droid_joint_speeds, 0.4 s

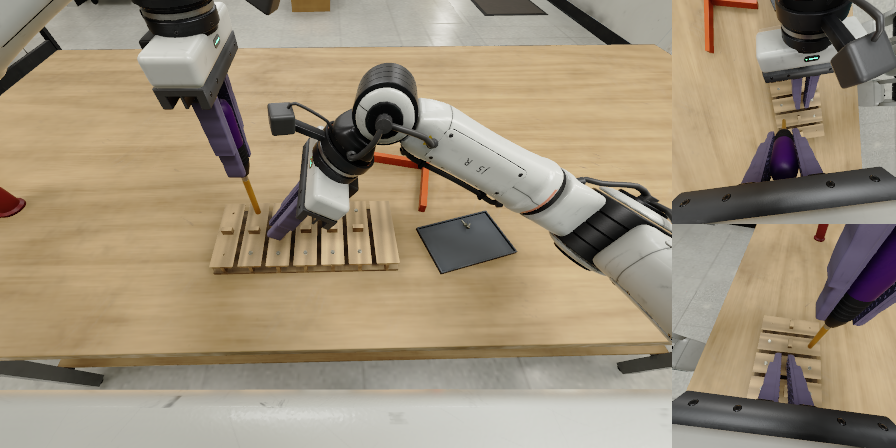R joints 62 17 -62 107 -105 80 -11, 396 95 57, 0 56 -83, 100 0 0, 11. L joints 88 31 -64 99 92 -115 -22, 447 141 157, 1 0 -100, -100 0 -1, 31. Torso joints 227. Base. Camera 142 0 425, 58 0 -82, 0 -100 0

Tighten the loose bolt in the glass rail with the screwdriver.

[0.00, 0.00, 0.00, 0.00, 0.00, 0.00, 0.00, 0.91, 0.00, 0.00, 0.00, 0.00, 0.00, 0.00, 0.00, 1.00, 0.000, 0.000, 0.000, 0.000]
